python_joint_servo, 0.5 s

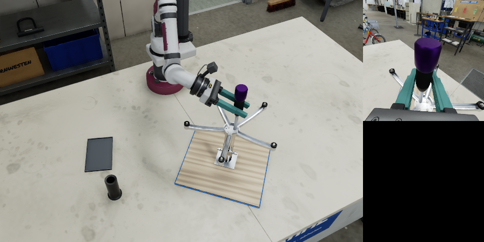R joints 18 24 115 76 68 25, 492 55 267, 64 68 -37, 73 -68 1, 31. Camera 1041 -421 1014, -59 28 -75, 43 90 0
arm.servo_j([0.313, 0.425, 2.016, 1.322, 1.183, 0.431])
arm.gripper.move(0.031)

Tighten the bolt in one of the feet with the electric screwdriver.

arm.servo_j([0.312, 0.430, 2.019, 1.327, 1.180, 0.422])
arm.gripper.move(0.000)
